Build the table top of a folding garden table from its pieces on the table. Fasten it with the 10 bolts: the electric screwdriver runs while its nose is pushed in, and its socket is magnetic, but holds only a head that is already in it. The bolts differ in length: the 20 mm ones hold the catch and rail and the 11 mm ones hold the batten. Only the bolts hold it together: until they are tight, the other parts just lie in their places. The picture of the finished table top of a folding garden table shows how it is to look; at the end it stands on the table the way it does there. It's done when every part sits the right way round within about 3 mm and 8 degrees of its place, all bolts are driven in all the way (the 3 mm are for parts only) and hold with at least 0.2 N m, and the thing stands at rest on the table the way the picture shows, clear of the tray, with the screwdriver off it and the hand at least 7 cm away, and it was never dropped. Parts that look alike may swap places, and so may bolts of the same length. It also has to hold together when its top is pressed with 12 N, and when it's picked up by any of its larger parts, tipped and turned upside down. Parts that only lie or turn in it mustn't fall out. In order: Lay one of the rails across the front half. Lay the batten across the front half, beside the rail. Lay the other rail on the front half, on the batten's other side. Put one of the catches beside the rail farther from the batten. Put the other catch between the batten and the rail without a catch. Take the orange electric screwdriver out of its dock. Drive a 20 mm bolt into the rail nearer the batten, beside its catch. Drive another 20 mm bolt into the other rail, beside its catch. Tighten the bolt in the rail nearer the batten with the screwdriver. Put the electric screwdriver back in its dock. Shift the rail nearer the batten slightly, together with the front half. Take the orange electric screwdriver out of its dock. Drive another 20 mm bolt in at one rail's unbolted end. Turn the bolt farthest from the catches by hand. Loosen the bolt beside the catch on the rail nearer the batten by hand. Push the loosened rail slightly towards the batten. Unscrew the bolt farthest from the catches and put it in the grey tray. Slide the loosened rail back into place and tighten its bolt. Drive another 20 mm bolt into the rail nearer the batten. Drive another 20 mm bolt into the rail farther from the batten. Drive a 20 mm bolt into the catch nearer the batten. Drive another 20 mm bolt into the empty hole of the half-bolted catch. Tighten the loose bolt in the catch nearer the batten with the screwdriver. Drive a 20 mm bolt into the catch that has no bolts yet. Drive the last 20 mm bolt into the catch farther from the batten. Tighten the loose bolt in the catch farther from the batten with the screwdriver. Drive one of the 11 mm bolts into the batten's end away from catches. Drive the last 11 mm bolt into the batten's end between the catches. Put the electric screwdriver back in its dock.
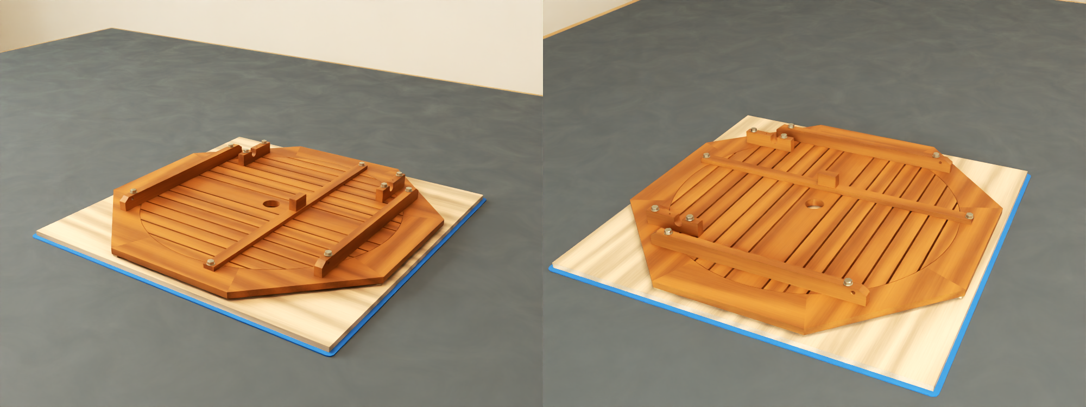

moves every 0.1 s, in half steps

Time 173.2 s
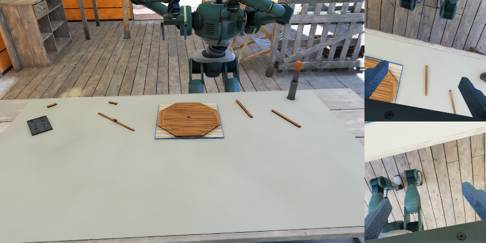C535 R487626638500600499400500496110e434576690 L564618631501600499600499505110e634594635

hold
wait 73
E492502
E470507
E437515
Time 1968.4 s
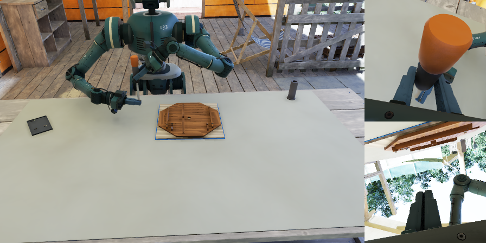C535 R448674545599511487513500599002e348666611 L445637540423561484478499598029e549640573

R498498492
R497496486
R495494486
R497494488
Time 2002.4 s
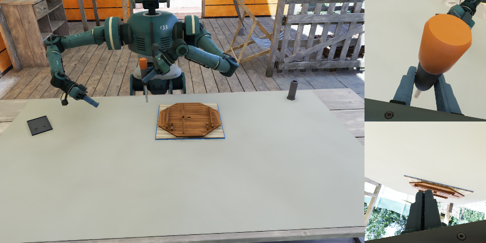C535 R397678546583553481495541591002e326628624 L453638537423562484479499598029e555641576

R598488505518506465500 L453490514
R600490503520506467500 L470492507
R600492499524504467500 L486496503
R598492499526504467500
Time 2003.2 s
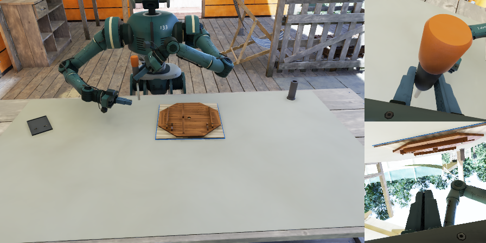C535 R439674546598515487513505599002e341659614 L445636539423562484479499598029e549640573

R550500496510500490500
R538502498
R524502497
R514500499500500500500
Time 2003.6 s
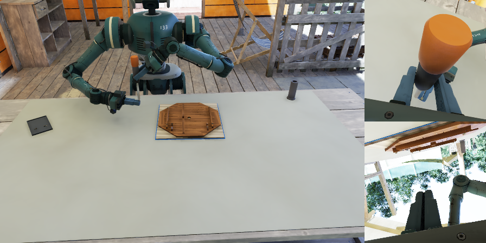C535 R448674545599511487513500599002e345663610 L445636539423562484479499598029e549640573

hold
R502500500
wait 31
R500500500500500500504
R498498496
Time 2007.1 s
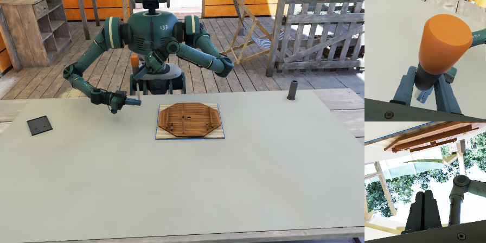C535 R448674545599511487513500599002e346663609 L445636539423562484479499598029e549640573

R499494488
R499492482
R499494482
R499494488
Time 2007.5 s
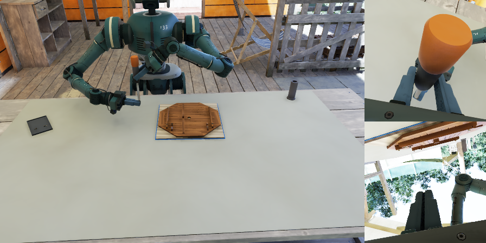C535 R448673542599511488512500599002e347663607 L445636539423562484479499598029e549640573

R498492494
R500494500
R500494500
R500494500
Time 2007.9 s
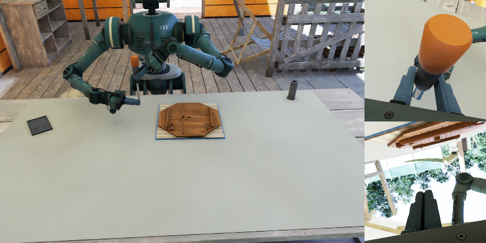C535 R448671541599511487513500599002e347663607 L445636539423562484479499598029e549640573

R500492500
R500492500
R500490500
R500488500
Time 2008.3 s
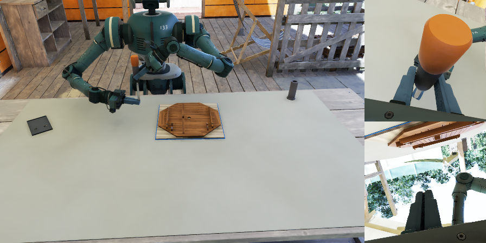C535 R448670541599512487513500599002e346662606 L445636539422561484479499598029e549640573

hold
R502490500
hold
hold
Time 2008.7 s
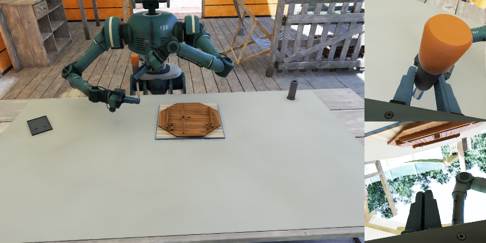C535 R448669541598512487513500599002e346661606 L445635539422561484479499598029e549640573

R500494502
R500492502
hold
R500496500
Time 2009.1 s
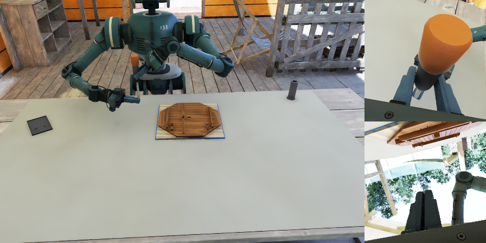C535 R448669542598512487513500599001e346661606 L445635540422561484479499598029e549640573

hold
R500498500
R500502500
R502506500
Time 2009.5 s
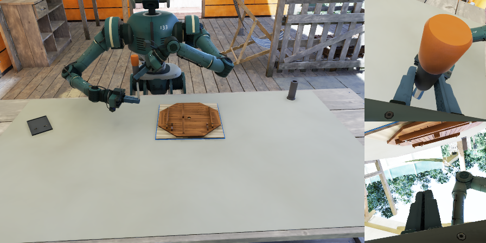C535 R448669541599511487513500599002e346662606 L445635539422561484479499598029e549640573

R502506500
R500504500
hold
hold
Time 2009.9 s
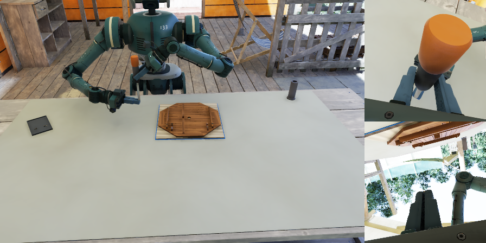C535 R448670541599511487513500599002e346662606 L445636539423562484479499598029e549640573

hold
hold
Re519530517
hold
hold
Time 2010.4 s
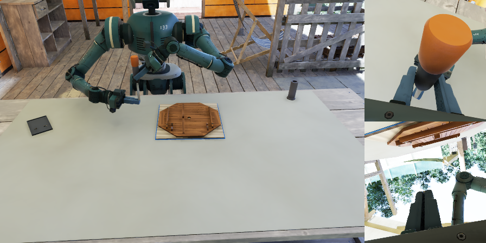C535 R448670541599511487513500599002e349666608 L445636539423561484479499598029e549640573

R500500500
hold
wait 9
R500502500500500500514
R500502500500500500510
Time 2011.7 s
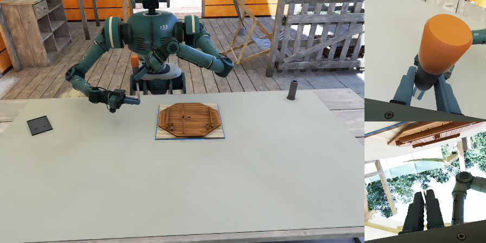C535 R448670541599511487513500599011e349666608 L445636539423562484479499598029e549640573

hold
hold
hold
R492498502
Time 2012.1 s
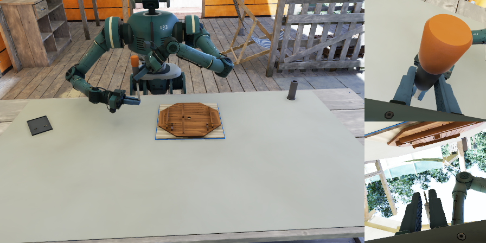C535 R448670541599511487513500599012e349666608 L445636539423562484479499598029e549640573

R482498503
R464498504504502502500
R446498503512502507500
R430500503523504513500
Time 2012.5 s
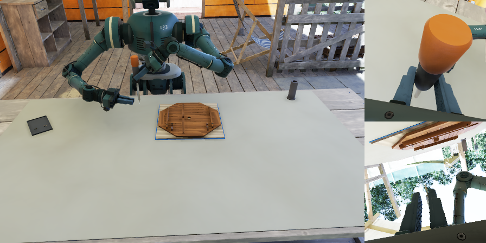C535 R438670542598515487514494599012e344662611 L445636539423562484479499598029e549640573

R418502500533506518500 L502498500
R408508500541510524500 L512500501
R404512499547514528500 L526502499
R404516499549518528500 L548506494
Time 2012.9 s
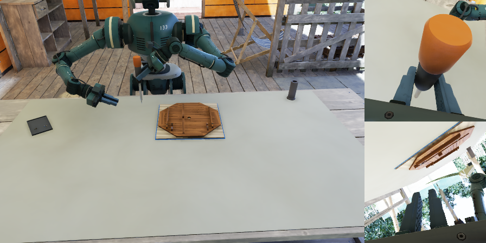C535 R418672542592537487527467590012e333646615 L449637539423561484479499598029e551640574

R404518497547522528500 L567510489
R406516498545526528500 L581510486
R408514498545528528500 L589508484
R408514498543530526500 L595508486
